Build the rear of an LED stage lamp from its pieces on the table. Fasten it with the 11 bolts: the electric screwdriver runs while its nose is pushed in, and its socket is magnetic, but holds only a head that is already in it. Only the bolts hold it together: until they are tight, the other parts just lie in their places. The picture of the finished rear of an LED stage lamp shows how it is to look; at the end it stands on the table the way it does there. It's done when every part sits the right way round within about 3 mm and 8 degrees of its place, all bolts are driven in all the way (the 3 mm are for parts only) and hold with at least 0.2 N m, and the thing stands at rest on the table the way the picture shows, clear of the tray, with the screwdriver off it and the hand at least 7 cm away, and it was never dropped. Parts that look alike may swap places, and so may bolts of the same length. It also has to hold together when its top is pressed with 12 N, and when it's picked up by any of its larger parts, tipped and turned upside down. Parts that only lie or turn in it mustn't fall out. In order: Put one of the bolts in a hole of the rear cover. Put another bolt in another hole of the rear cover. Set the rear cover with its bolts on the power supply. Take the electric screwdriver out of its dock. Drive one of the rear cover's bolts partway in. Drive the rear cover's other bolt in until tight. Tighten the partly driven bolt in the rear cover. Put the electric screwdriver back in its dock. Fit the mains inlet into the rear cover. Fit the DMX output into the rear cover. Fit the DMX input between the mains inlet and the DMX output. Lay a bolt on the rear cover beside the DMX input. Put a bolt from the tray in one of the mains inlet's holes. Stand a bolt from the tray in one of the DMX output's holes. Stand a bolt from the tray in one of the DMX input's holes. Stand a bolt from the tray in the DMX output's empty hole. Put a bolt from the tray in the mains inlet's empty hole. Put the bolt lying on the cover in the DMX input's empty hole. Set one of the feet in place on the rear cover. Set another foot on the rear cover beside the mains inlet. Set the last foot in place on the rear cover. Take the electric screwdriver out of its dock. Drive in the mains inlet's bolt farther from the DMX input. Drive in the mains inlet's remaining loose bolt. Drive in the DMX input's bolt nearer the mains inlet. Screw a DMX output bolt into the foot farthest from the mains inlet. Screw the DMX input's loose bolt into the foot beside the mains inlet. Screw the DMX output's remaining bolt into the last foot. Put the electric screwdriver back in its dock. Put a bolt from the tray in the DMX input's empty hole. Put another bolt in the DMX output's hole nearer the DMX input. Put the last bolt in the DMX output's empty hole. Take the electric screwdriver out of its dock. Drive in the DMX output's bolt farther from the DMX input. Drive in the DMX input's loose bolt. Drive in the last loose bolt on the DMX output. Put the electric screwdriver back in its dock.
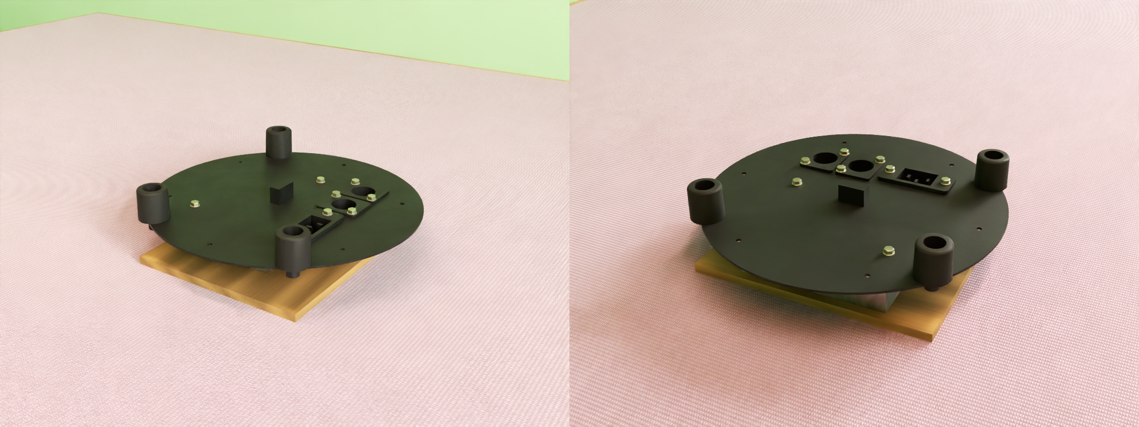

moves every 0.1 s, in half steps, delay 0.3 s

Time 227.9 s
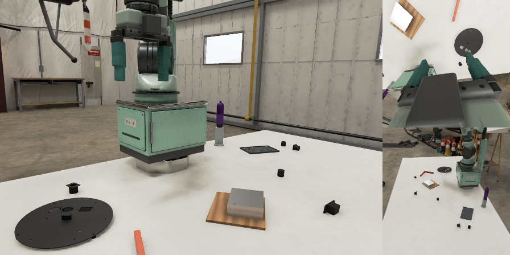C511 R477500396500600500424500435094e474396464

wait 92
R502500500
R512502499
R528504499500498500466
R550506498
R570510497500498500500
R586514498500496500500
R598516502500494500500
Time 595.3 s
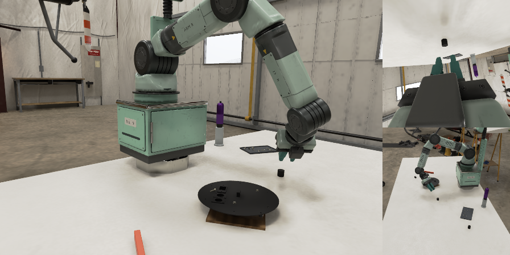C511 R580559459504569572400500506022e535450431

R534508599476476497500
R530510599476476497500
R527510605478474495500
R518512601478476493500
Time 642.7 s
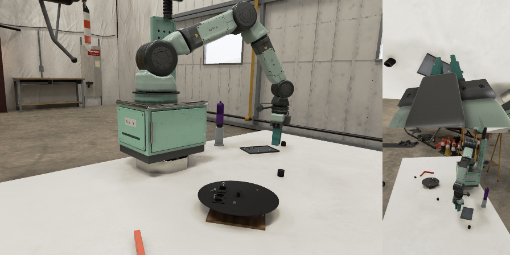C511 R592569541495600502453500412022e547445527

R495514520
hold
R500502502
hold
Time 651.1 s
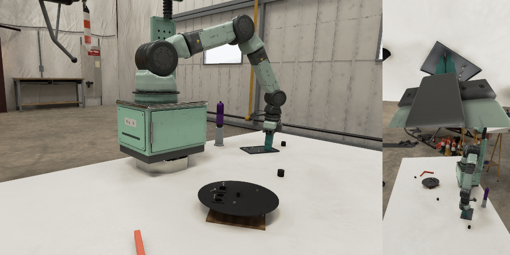C511 R590577548494600503454500411006e548453532

R517474427509518514500
R520476411511522518500
R518478401513526517500
R512480397515526517500
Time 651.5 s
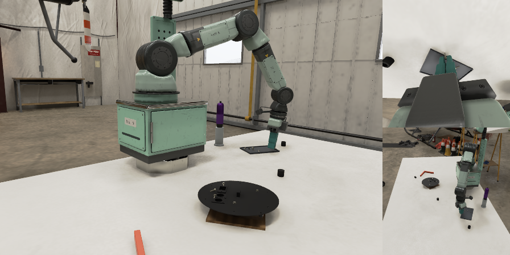C511 R593572537488599508446500416006e552450521

R507482396515526517500
R503484394517526517500
R499486396517526515500
R493486390517528515500
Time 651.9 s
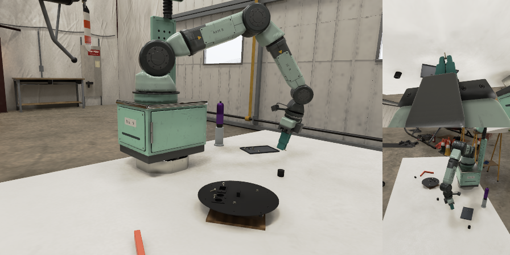C511 R596568515478595522430500428006e557449501

R487486394519526515500
R483486395521526513500
R478486401521526511500
R472488399521528511500
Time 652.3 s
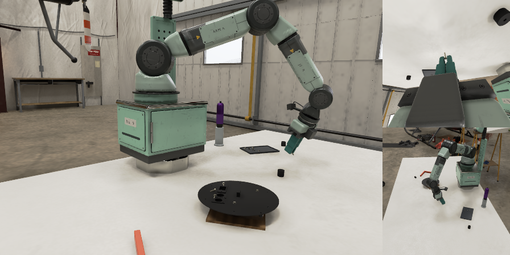C511 R595565492473588539417500444006e558451479

R468488399521528511500e478518413
R462490402522528509500
R458490402522528507500
R452490406524528507500
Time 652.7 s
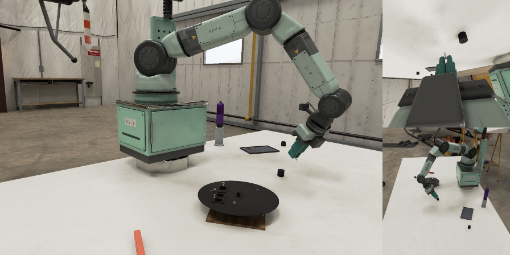C511 R589562470476579557408500461006e554454459

R448490408524528507500
R444492414524528505500
R436492415524528503500
R434492421526528501500
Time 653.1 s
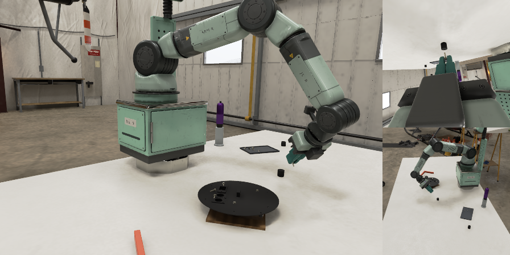C511 R579560450486566574402500482006e546459440

R431496425526528501500
R427496427526530499500e435532433
R425496433524530497500
R421496437524528497500
